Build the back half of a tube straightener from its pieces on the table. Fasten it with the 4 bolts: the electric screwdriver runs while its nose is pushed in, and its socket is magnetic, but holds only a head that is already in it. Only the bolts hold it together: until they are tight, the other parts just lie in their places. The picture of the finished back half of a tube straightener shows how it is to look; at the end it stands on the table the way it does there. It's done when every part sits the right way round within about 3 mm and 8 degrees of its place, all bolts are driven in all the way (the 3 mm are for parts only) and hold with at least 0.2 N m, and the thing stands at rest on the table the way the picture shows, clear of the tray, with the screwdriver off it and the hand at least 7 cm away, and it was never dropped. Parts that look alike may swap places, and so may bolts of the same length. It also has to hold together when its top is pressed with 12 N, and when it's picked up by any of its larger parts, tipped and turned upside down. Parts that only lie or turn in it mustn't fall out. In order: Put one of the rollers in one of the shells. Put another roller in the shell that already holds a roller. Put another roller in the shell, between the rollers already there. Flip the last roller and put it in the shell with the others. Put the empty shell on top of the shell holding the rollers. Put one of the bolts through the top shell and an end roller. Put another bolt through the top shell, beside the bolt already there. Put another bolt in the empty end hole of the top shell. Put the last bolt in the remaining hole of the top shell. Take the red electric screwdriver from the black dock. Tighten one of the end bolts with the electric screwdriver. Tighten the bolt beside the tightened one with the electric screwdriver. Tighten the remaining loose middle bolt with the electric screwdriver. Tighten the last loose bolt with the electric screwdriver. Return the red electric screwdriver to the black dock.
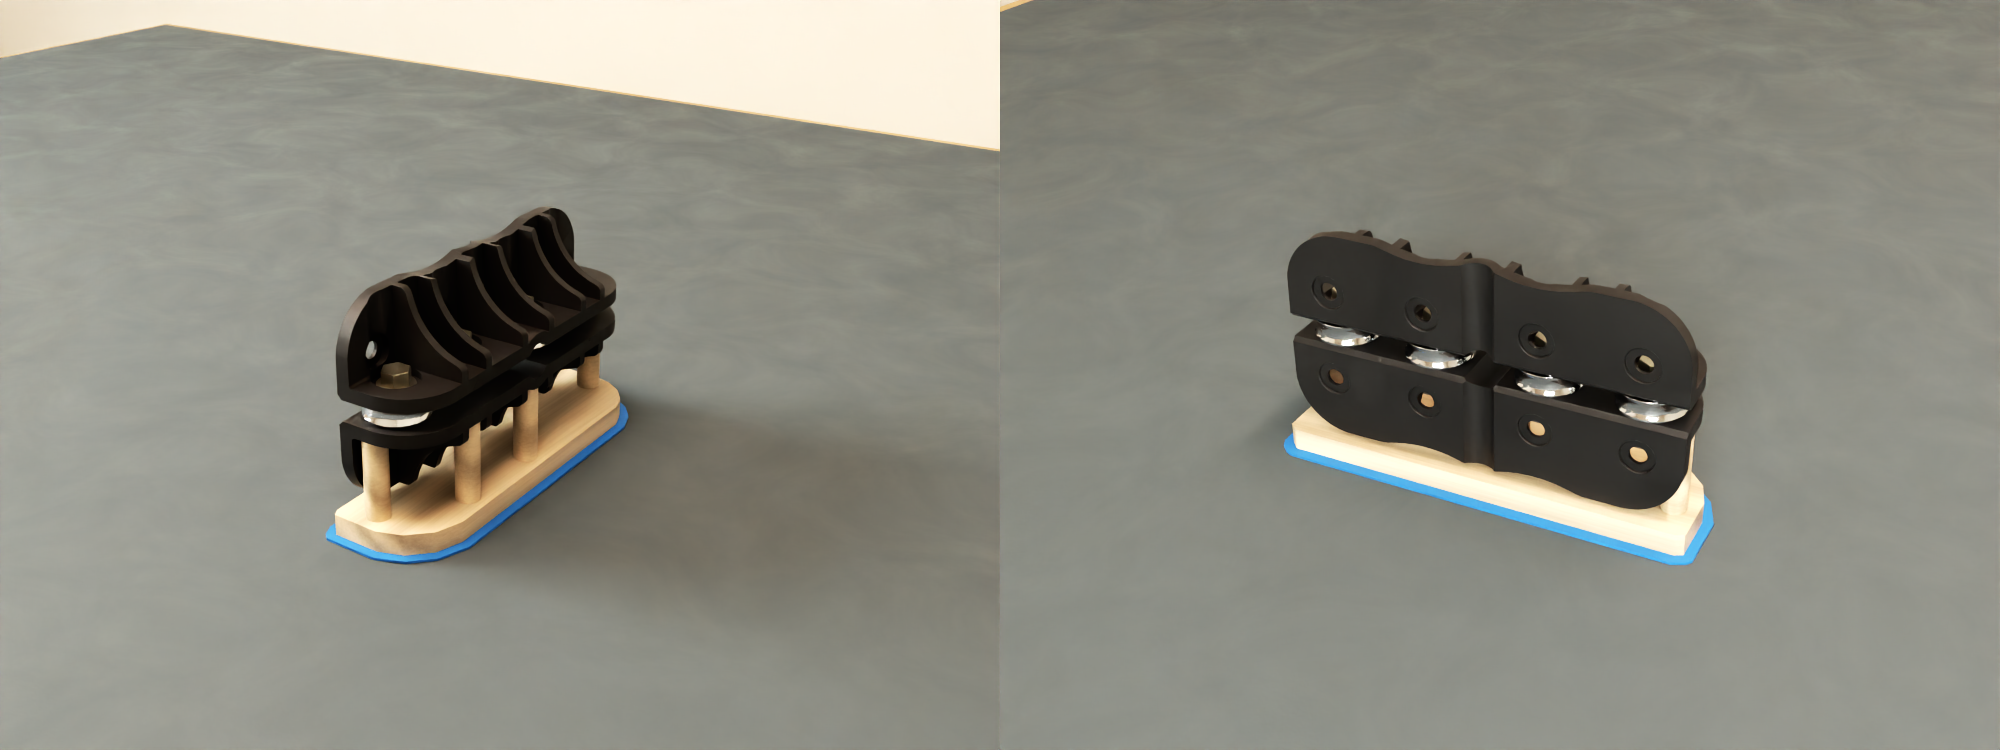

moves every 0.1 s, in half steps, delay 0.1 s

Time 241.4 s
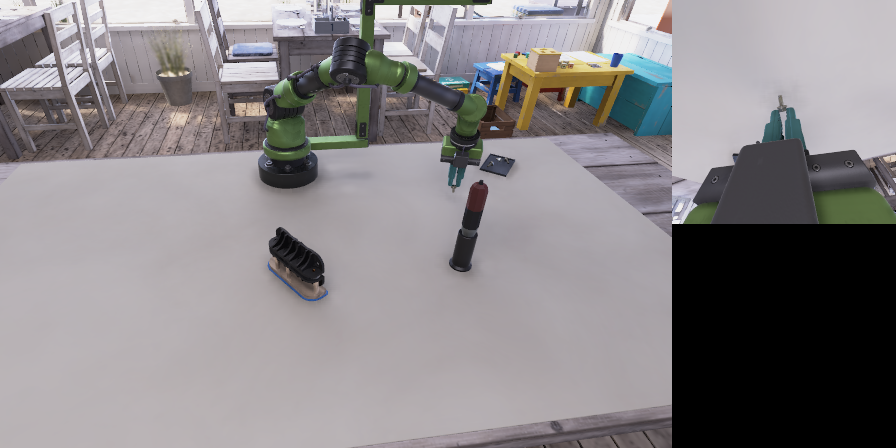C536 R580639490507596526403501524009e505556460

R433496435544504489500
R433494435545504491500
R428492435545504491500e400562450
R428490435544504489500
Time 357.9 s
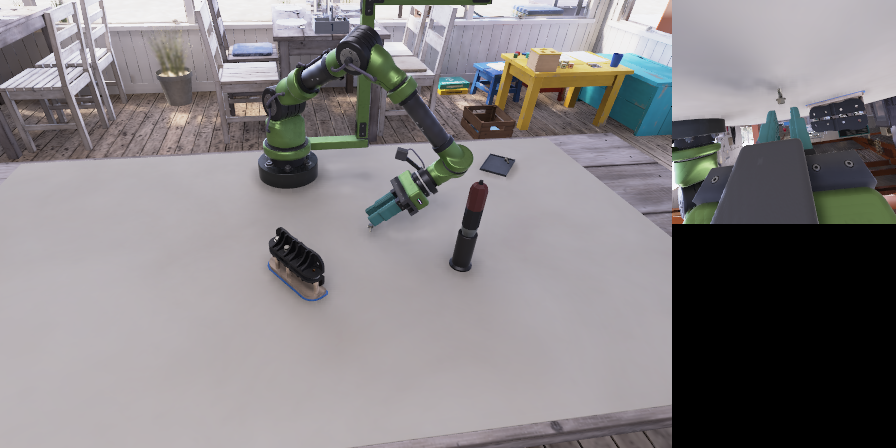C536 R525638450426567490514500401019e511547471

R508506501507500451500e421456484
R507506500507500451500
R507504500506500452500
R508504501507500454500
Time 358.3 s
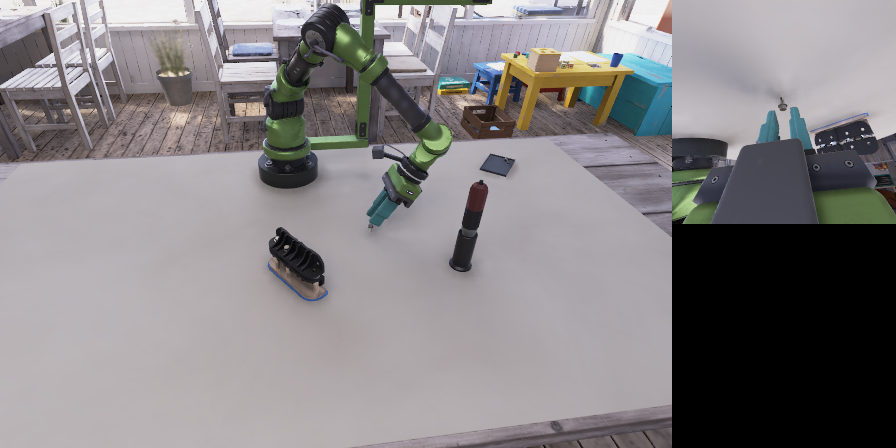C536 R526639450454589494513500401019e495538469

R511504502507500454500
R510502500506502459500
R507500500504500468500
R504500499503500476500
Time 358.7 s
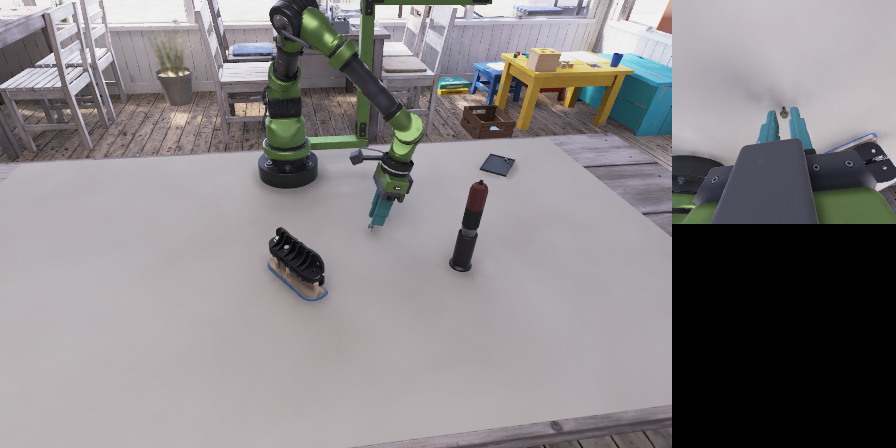C536 R528639450479598497512500401019e484534470

R504500499503500483500
R503500500501500492500
R500500500500500497500
hold
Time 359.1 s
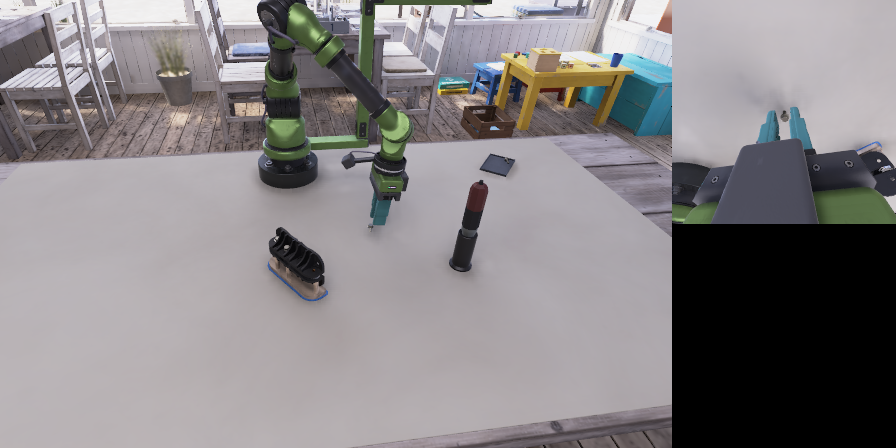C536 R529639450490599498513500401019e478532471

hold
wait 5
R500502500
R500508500500502500500
R500514503
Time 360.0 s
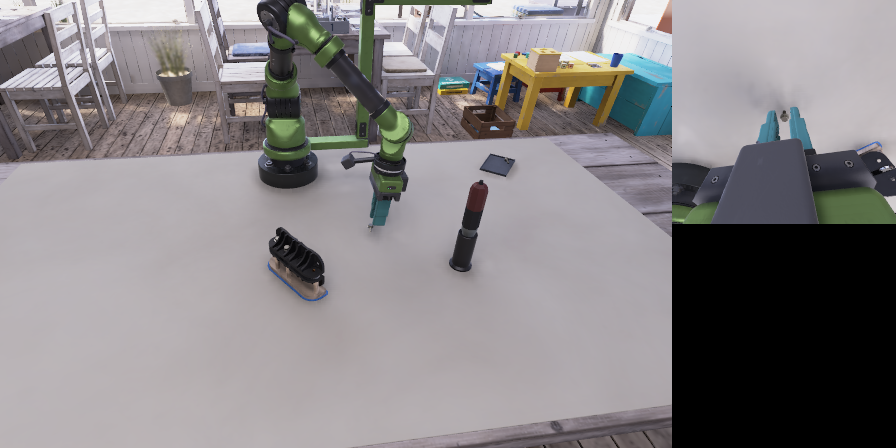C536 R528639450490599498512500401019e478532471

R500514503
R500510500
R500508500
R500506500
